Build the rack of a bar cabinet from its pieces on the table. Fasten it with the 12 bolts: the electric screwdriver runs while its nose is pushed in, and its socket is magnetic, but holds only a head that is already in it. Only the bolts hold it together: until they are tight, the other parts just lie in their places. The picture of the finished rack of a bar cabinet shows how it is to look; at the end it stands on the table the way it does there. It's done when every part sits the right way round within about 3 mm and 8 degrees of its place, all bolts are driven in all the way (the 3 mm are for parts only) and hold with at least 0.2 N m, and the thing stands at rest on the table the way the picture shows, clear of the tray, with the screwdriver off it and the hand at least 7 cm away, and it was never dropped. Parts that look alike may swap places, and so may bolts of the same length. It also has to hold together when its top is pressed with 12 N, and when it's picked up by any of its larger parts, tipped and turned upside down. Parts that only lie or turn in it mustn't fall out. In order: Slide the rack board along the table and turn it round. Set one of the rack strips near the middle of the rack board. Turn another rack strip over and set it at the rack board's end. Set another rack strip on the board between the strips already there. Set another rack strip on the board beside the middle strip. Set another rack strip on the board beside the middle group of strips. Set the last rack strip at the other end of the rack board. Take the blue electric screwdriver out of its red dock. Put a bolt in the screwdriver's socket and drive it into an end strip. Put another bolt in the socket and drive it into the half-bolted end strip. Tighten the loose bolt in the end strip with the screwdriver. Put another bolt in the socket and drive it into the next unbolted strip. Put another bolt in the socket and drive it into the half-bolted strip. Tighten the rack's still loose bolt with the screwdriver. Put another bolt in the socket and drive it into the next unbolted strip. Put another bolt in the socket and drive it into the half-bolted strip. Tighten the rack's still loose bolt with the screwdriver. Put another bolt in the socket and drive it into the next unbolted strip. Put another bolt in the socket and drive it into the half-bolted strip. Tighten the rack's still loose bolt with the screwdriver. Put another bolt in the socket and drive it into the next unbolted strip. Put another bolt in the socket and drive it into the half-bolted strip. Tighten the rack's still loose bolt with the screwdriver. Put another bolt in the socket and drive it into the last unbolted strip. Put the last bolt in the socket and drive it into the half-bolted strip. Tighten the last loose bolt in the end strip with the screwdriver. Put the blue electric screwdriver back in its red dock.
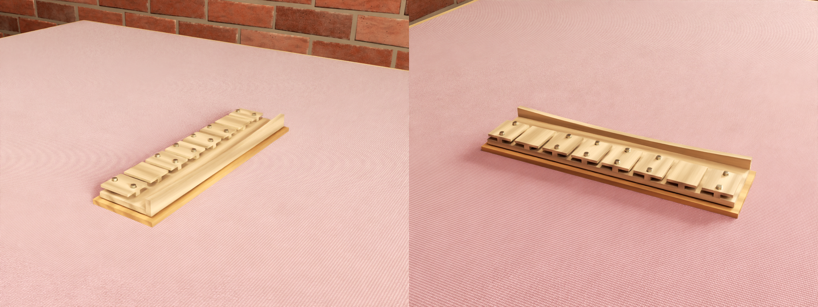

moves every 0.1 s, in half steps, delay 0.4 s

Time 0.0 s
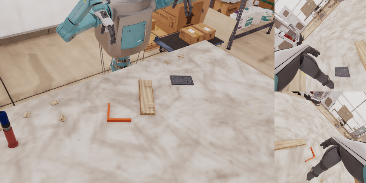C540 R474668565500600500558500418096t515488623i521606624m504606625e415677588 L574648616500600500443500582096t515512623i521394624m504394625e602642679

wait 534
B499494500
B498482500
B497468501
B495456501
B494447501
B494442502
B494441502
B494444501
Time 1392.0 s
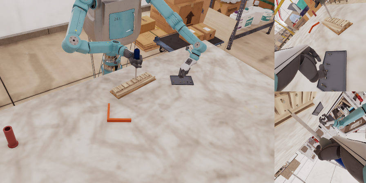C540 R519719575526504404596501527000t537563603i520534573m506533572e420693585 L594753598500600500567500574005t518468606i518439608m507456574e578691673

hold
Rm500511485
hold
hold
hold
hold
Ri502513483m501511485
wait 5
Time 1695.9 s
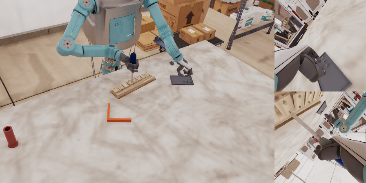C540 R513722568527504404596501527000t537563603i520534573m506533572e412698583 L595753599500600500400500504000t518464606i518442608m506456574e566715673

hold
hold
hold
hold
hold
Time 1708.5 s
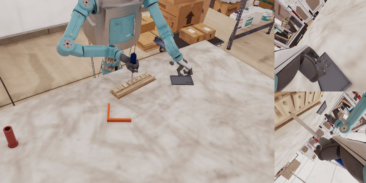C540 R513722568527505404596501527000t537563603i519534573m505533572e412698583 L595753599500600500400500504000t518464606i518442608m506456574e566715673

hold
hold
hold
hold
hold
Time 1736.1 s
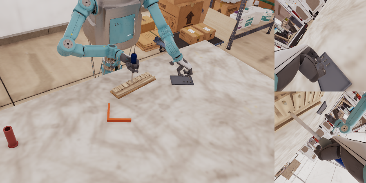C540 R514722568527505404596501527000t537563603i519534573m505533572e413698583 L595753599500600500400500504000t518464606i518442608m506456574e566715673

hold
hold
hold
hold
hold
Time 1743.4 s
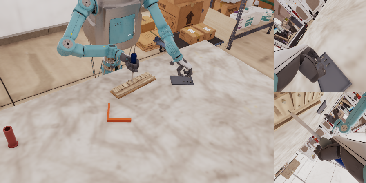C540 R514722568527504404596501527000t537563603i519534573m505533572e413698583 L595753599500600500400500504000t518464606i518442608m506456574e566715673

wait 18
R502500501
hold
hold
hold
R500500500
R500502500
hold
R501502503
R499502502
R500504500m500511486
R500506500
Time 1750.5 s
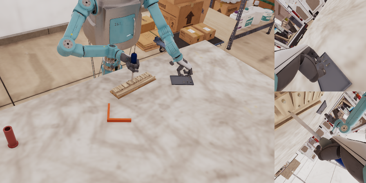C540 R514722568527504404596501527000t537563603i519534573m506533572e413698583 L595753599500600500400500504000t518464606i518442608m506456574e567715673

hold
hold
hold
Rm499511485
hold
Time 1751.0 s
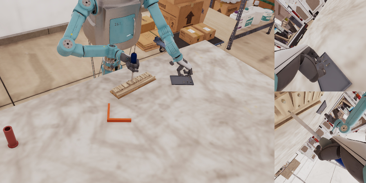C540 R514722568527504404596501527000t537563603i519534573m506533572e413698583 L595753599500600500400500504000t518464606i518442608m506456574e567715673

hold
hold
Rm500511485
hold
hold
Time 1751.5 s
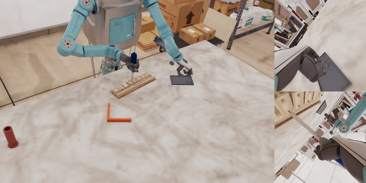C540 R514722568527504404596501527000t537563603i519534573m505533572e413698583 L595753599500600500400500504000t518464606i518442608m506456574e567715673

hold
hold
hold
Rm501511485
hold
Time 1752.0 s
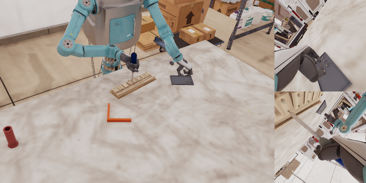C540 R514722568527504404596501527000t537563603i519534573m505533572e413698583 L595753599500600500400500504000t518464606i518442608m506456574e566715673

hold
hold
hold
hold
Rm500511485
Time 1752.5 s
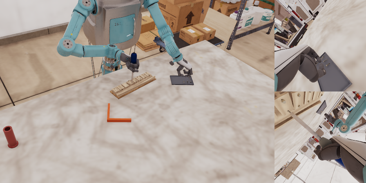C540 R514722568527504404596501527000t537563603i519534573m506533572e413698583 L595753599500600500400500504000t518464606i518442608m506456574e566715673

hold
hold
hold
Ri503512482
hold
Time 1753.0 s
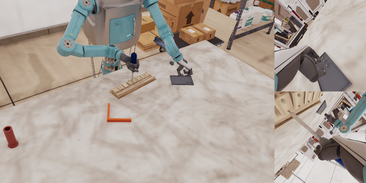C540 R514722568527504404596501527000t537563603i519534573m506533572e413698583 L595753599500600500400500504000t518464606i518442608m506456574e566715673

hold
hold
hold
hold
hold
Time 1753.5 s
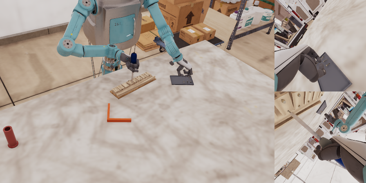C540 R514722568527504404596501527000t537563603i520534573m506533572e413698583 L595753599500600500400500504000t518464606i518442608m506456574e566715673

hold
hold
hold
hold
hold
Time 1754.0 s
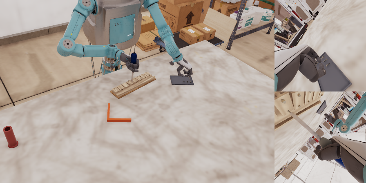C540 R514722568527504404596501527000t537563603i520534573m506533572e413698583 L595753599500600500400500504000t518464606i518442608m506456574e566715673

Ri502512483
Rm499511485
hold
hold
Rm500511485
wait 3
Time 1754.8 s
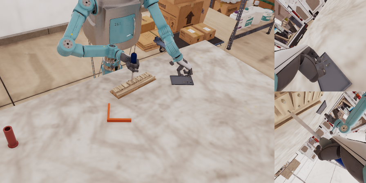C540 R514722568527504404596501527000t537563603i519534573m505533572e413698583 L595753599500600500400500504000t518464606i518442608m506456574e566715673

hold
hold
hold
hold
hold
hold
hold
Rm501511485
hold
hold
hold
Rm500511485
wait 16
Rm499511485
hold
hold
Rm500511485
hold
hold
hold
hold
hold
hold
hold
hold
hold
hold
R500500500m501511485
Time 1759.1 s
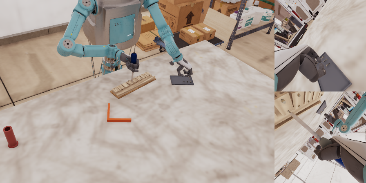C540 R514722568527504404596501527000t537563603i519534573m505533572e413698583 L595753599500600500400500504000t518464606i518442608m506456574e566715673

hold
R499500502
R499502502
hold
R502502501
R502502501m500511485
R500504500
hold
R500506500
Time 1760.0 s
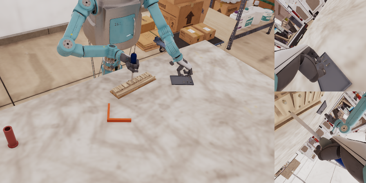C540 R514722568527504404596501527000t537563603i519534573m506533572e413698583 L595753599500600500400500504000t518464606i518442608m506456574e566715673

R500506500
R499508502
hold
R500508500
R500510500
hold
R499510502
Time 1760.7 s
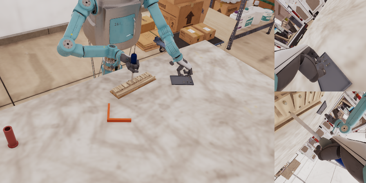C540 R514723568527504404596501527000t537563603i519534573m506533572e413698583 L595753599500600500400500504000t518464606i518442608m506456574e566715673

hold
R500508500
R500508500
hold
hold
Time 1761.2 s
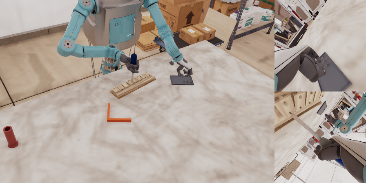C540 R514723568527505404596501527000t537563603i519534573m506533572e413699583 L595753599500600500400500504000t518464606i518442608m506456574e566715673

hold
hold
hold
hold
hold
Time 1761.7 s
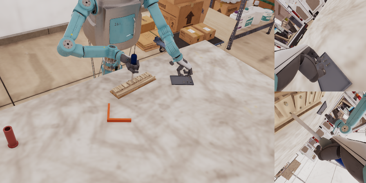C540 R514723568527505404596501527000t537563603i519534573m505533572e413699583 L595753599500600500400500504000t518464606i518442608m506456574e566715673

R497504501
hold
R499502502
R499502502
hold
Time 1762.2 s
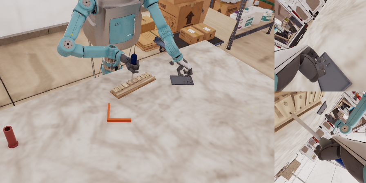C540 R514723568527505404596501527000t537563603i519534573m505533572e413699583 L595753599500600500400500504000t518464606i518442608m506456574e566715673

hold
hold
hold
hold
hold
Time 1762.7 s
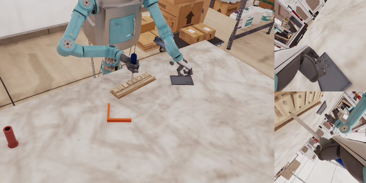C540 R514723568527505404596501527000t537563603i519534573m506533572e413698583 L595753599500600500400500504000t518464606i518442608m506456574e566715673

Rm500511486
hold
R499504502
R499500502e505498498
R501498503
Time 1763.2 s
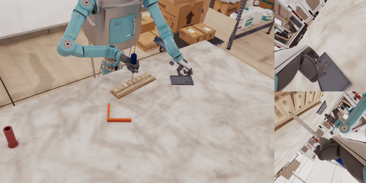C540 R514723568527505404596501527000t537563603i519534573m506533572e413698583 L595753599500600500400500504000t518464606i518442608m506456574e567715673

R499498502
R499496502
R500496500
hold
Rm500511485
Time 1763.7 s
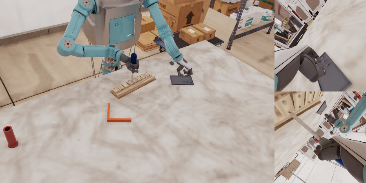C540 R514722568527505404596501527000t537563603i519534573m505533572e413698583 L595753599500600500400500504000t518464606i518442608m506456574e566715673

hold
hold
hold
hold
hold
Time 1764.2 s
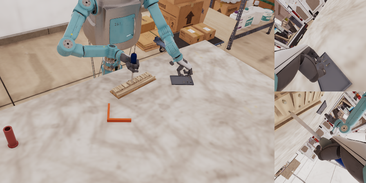C540 R514722568527504404596501527000t537563603i519534573m505533572e413698583 L595753599500600500400500504000t518464606i518442608m506456574e567715673

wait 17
Ri503512483
hold
hold
hold
hold
hold
hold
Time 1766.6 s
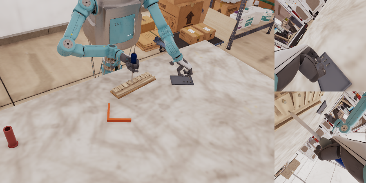C540 R514722568527504404596501527000t537563603i520534573m505533572e413698583 L595753599500600500400500504000t518464606i518442608m506456574e567715673

hold
hold
hold
Ri502512483
hold
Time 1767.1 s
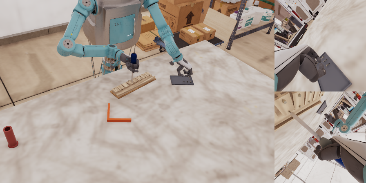C540 R514722568527504404596501527000t537563603i520534573m505533572e413698583 L595753599500600500400500504000t518464606i518442608m506456574e567715673

hold
hold
hold
hold
hold
hold
hold
Rm500511484
hold
hold
hold
hold
hold
hold
hold
hold
hold
hold
Rm500511485
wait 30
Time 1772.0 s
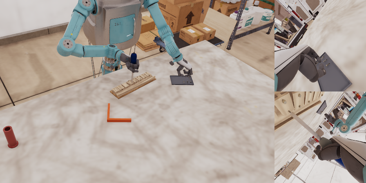C540 R514722568527504404596501527000t537563603i520534573m505533572e413698583 L595753599500600500400500504000t518464606i518442608m506456574e567715673

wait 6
R502498501
hold
hold
hold
R500500500
hold
R500502500
hold
R500502500
hold
R500504500
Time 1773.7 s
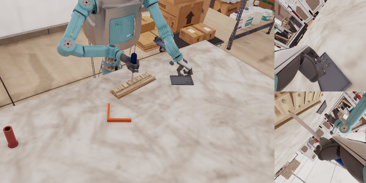C540 R514722568527504404596501527000t537563603i519534573m505533572e413698583 L595753599500600500400500504000t518464606i518442608m506456574e567715673

R499506502
R499508502
R500508500i502513483
R502508501
R502508501
R500510500
hold
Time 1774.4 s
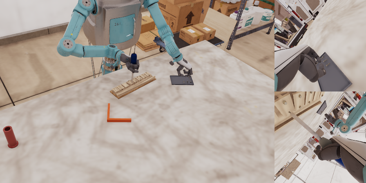C540 R514723568527504404596501527000t537563603i519534573m505533572e413698583 L595753599500600500400500504000t518464606i518442608m506456574e566715673

R497508501
R497508501
hold
hold
R499508502
